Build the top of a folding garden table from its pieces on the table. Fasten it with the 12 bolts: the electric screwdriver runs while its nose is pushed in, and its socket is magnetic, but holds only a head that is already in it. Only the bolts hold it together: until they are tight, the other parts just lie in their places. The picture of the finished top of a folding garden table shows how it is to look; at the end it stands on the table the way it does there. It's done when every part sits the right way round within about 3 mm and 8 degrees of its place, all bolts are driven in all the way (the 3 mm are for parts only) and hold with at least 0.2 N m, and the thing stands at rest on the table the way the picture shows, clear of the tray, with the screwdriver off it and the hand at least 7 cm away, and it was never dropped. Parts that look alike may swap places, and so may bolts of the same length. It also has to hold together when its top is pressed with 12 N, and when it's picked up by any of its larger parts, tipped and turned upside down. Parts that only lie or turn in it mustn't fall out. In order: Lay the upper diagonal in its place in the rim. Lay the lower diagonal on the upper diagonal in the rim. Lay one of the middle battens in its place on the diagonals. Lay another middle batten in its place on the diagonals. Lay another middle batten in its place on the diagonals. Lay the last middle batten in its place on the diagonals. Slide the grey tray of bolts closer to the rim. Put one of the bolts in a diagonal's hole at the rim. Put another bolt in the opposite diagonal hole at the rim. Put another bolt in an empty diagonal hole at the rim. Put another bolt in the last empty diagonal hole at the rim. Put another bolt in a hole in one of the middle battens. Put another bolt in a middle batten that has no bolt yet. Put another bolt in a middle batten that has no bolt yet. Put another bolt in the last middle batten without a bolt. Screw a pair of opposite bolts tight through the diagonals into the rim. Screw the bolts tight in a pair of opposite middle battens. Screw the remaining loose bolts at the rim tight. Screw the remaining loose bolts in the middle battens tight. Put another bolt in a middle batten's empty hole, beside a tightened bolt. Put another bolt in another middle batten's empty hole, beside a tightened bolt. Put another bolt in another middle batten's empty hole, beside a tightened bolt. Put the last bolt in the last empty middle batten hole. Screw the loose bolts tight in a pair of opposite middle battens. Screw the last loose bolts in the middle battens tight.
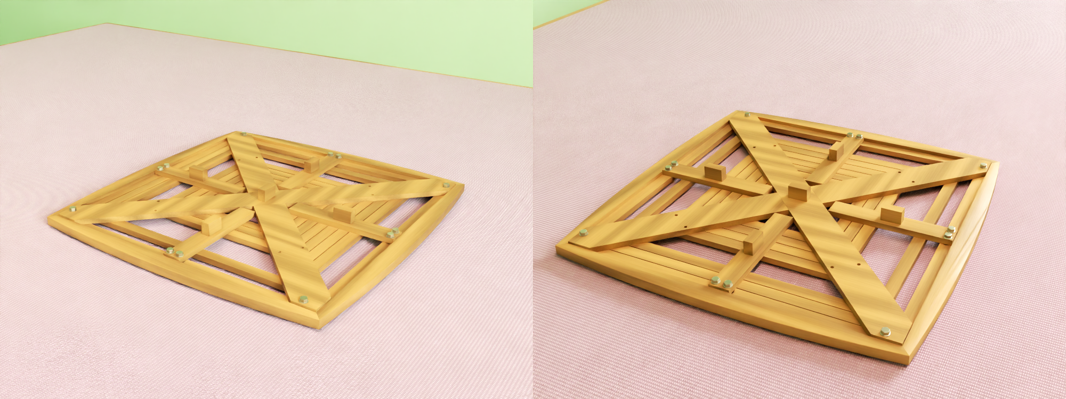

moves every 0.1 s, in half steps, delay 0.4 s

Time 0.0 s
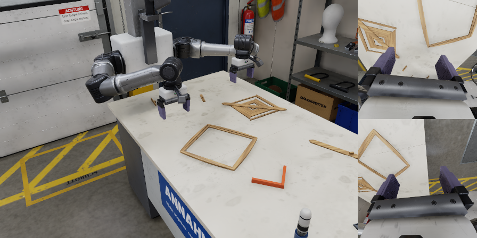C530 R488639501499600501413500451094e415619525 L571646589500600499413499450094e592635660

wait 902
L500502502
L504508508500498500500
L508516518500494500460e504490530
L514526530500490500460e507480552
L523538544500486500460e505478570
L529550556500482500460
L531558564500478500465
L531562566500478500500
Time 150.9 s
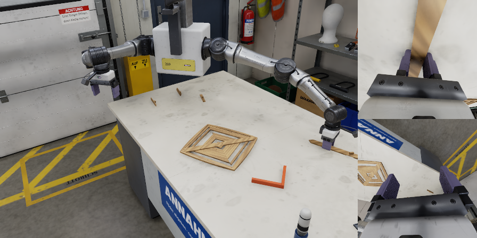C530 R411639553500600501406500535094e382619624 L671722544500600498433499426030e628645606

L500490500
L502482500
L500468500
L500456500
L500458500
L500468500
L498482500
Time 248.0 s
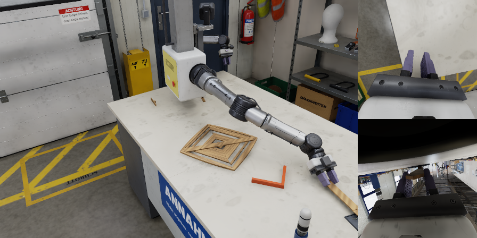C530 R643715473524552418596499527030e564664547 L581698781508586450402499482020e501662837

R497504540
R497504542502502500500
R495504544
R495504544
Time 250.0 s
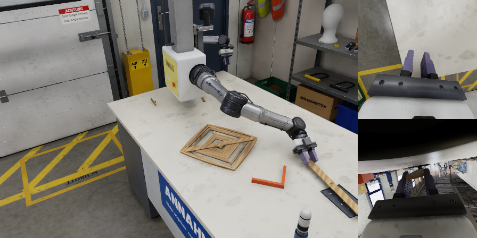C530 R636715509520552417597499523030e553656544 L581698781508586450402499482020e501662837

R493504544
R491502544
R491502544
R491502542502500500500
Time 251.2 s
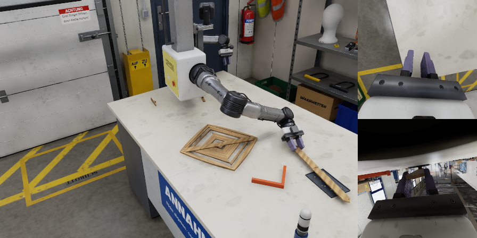C530 R631715534519552417598500522030e553656544 L581697781508586450402499482020e501661837

R493502538
R494502534
R494502528
R496502522
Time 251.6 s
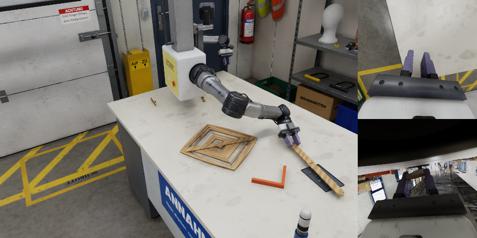C530 R629715542519552416598500522030e555657544 L581697781508586450402499482020e501661837

R498500514502500500500
R500498504500500500500
R500496500
R500490498
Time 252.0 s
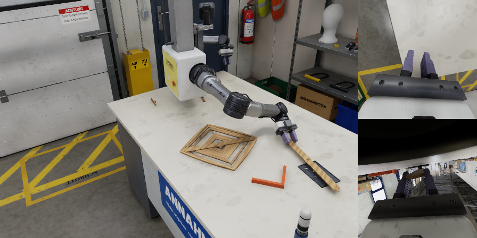C530 R628715548519552417598500522030e557658545 L581697781508586450402499482020e501661837

R500482498
R500474498
R502468498
R502462498502500500500
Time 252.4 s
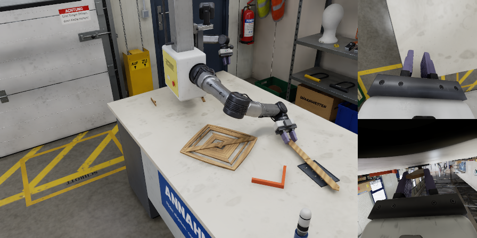C530 R628715549519552417598500522030e557658545 L581697781508586450402499482020e501661837

R500460500
R500468498502500502500
R500482498
R500494500
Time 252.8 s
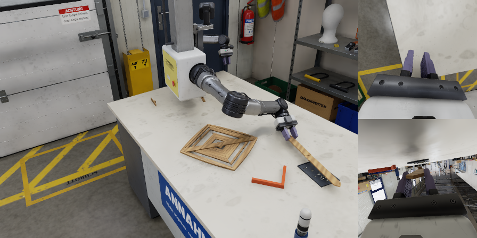C530 R628709548519552417598499522030e555657544 L581697781508586450402499482020e501661837

hold
hold
hold
hold
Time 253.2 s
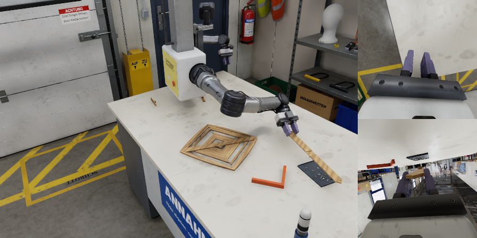C530 R628703548519554418598500522030e553655544 L581697781508586450402499482020e501661837

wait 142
R498498492
R496498482
R487498464
R479496442500502500500
R475496424e448480491
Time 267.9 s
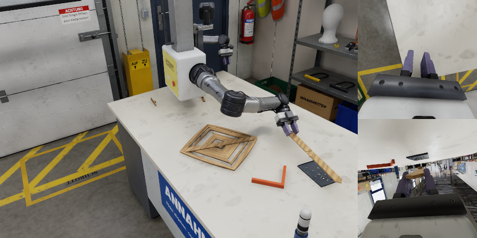C530 R628703548519554418598500522030e553655544 L581697781508586450402499482020e501661837

R473498414502500500500
R471498410502500500500
R469496408
R469494408500502500500
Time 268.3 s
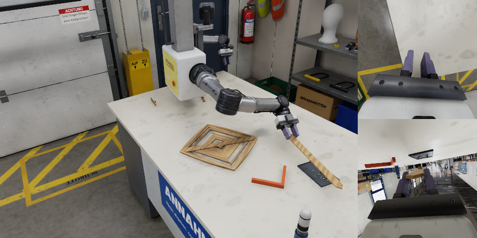C530 R625702538518554418598500521030e547652543 L581697781508586450402499482020e501661837

R471494410502502500500
R471496412
R469496412
R469494408500500500500
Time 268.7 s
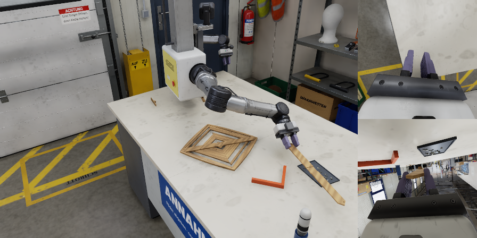C530 R618702518518555418598500521030e536647542 L581697781508586450402499482020e501661837

R469494408502500500500e478500500
R469496410
R471496410500502500500
R471496410
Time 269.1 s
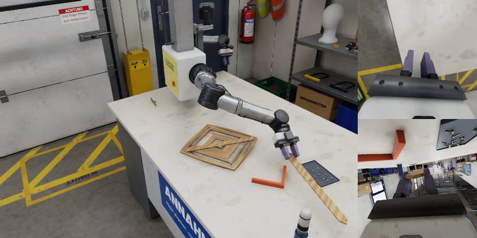C530 R611701498517556419598499520030e528643542 L581697781508586450402499482020e501661837

R471496410500500500500
R473498416502500500500
R479500426
R485504436
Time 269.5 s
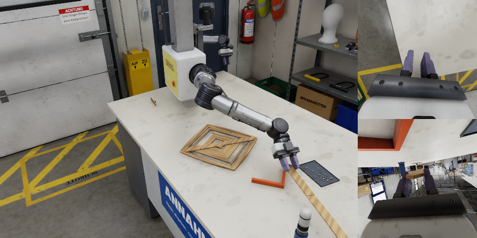C530 R604700478516557420598499520030e525643542 L581697781508586450402499482020e501661837

R491506446502500500500
R493508452
R495510454502502502500
R497510454
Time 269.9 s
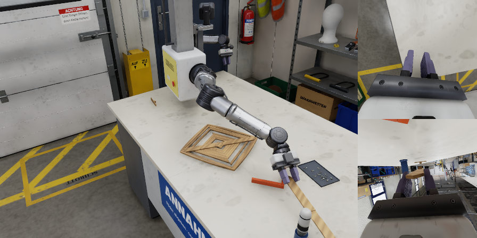C530 R598700460517558420598499520030e527645542 L581697781508586450402499482020e501661837

R497510456502500500500
R497508458
R497508462
R498506474
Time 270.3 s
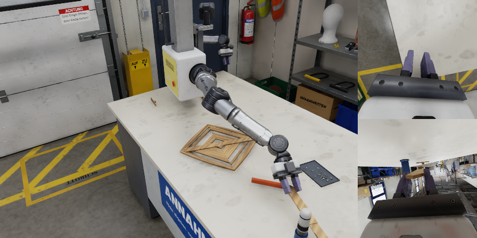C530 R596702449516560421598499519030e533649541 L581697781508586450402499482020e501661837

R500502484
R500502492
hold
hold
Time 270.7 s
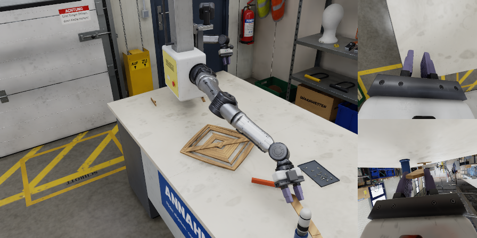C530 R595703440516560422598499519030e541655541 L581697781508586450402499482020e501661837

hold
hold
hold
hold
hold
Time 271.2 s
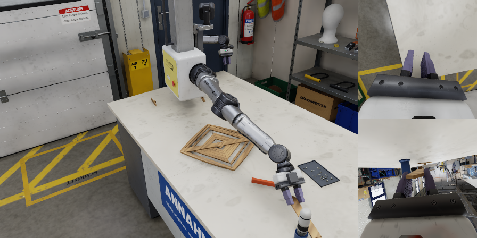C530 R595704439516560422598499519030e544657542 L581697781508586450402499482020e501661837

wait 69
R498502498502500502500
R496504498504498502500
R494508498504498502500
R492510498504500504500
R498512498
R502512500
R506508502500498500500
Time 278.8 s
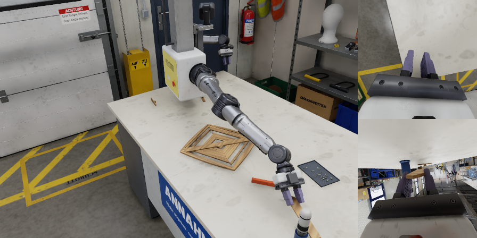C530 R595704439516562423598499520030e544658542 L581697781508586450402499482020e501661837

R506502504
R508500504500498500500
R510500504
R508500504500496500500
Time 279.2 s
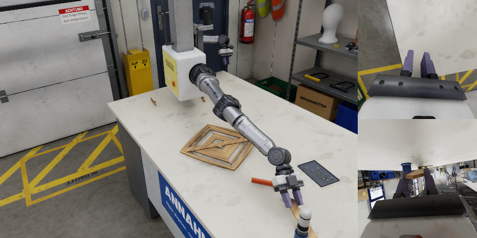C530 R594707439515563424598501520030e546660542 L581697781508586450402499482020e501661837

R502498502500492500500
R494498502500486500500
R490500502500482500500
R486500500498480500500
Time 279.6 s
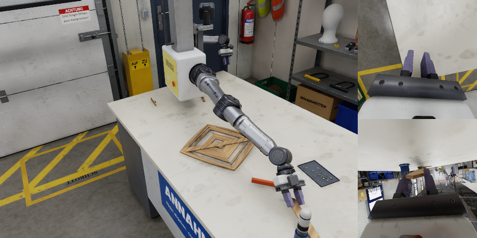C530 R596707440517564425598501522030e546659542 L581697781508586450402499482020e501661837

R488500500500480498500
R488500500500480500500
R490500500500478500500
R490500498500478500500
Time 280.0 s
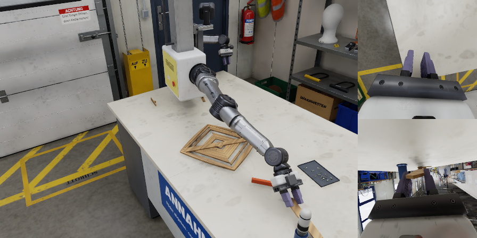C530 R595707440524564427595501532030e542659541 L581697781508586450402499482020e501661837

R490500498500480500500
R496500502500482500500
R502500506498482500500
R508498510498484498500
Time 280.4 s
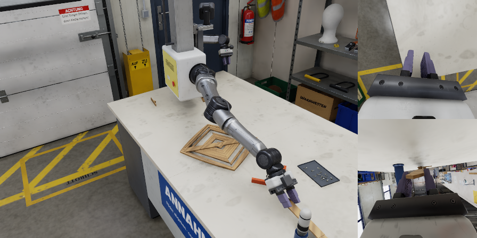C530 R592707440536564432588501547030e535661541 L581697781508586450402499482020e501661837

R514498516500488498500
R520500520500490500500
R522500522500490500500e490504500
R522500524500490500500 Le500500500
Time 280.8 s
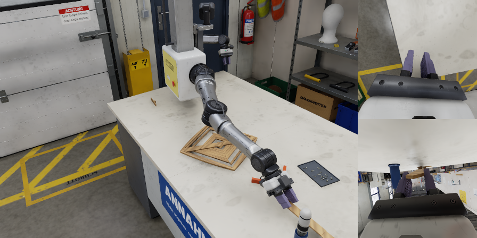C530 R592707441545563437580501559030e531665540 L581697781508586450402499482020e501661837

R520500524500490500500
R516500520500490500500
R510498514500492500500
R506500506
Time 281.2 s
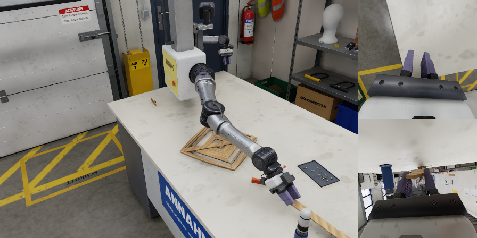C530 R596706445551563441575501566030e529666540 L581697781508586450402499482020e501661837

hold
hold
hold
hold
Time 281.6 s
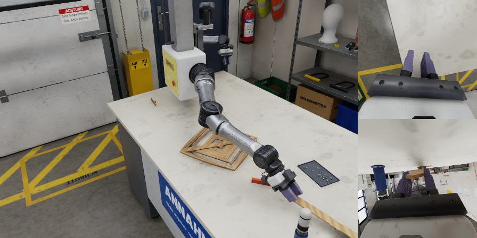C530 R599707449554563444571501570030e527666540 L581697781508586450402499482020e501661837

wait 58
Re500492500
Re504478500
Re508470500
Re510468500
Re512472500 Le500506500
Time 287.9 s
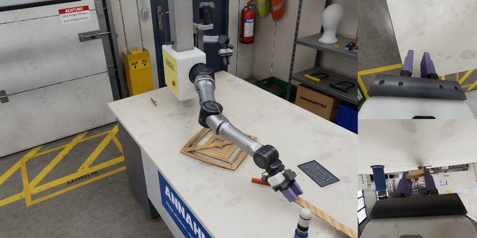C530 R600707449554563444571501570030e527666540 L581697781508586450402499482020e501661837

R500500502e512474502
Re512478502 Le500506500
Re514480502
Re516480502
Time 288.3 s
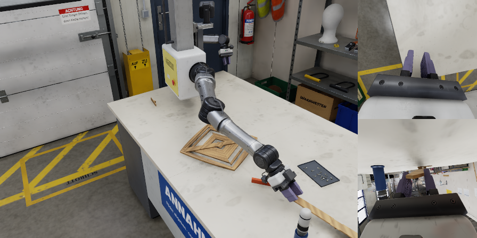C530 R600707449554563444571501570030e529659540 L581697781508586450402499482020e501661837

Re516482502
Re514484502
Re514484502
Re514486502
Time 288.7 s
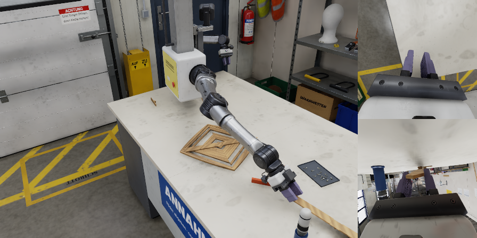C530 R599707449554563444571501570030e531655541 L581697781508586450402499482020e501662837

Re514488502
Re514488502
Re514490502
R502500498
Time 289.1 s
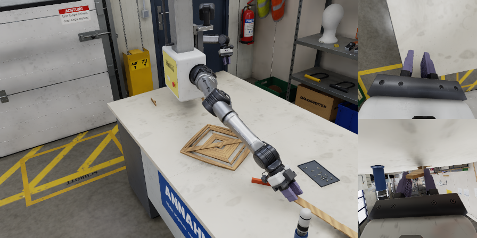C530 R599707449554563444571501570030e535651541 L581697781508586450402499482020e501662837

R504500494
R506500490
R508502488
R512502486
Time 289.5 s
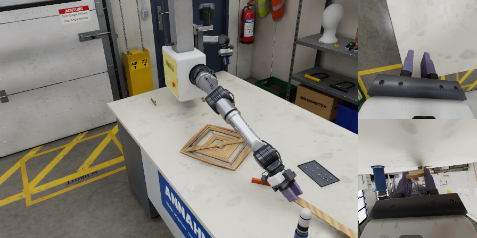C530 R599707449554563444571501570030e538648542 L581697781508586450402499482020e501661837

R514502488
R512500492500498498500
R512498500500494498500
R514500508500490500500
